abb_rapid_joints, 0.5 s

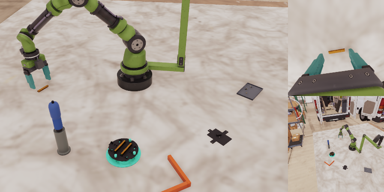R joints 61 39 -21 95 3 64 -172, 119 -423 42, 4 9 -99, -90 44 0, 80. Camera 1184 208 787, -80 -11 -59, -13 99 0
MoveAbsJ [60.7,38.7,-20.9,95.3,3.3,64.0,-172.0], vmax, fine, tool0;
g_MoveTo 79.5;

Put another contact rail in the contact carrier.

MoveAbsJ [62.7,41.1,-20.2,93.6,3.9,62.9,-172.9], vmax, fine, tool0;
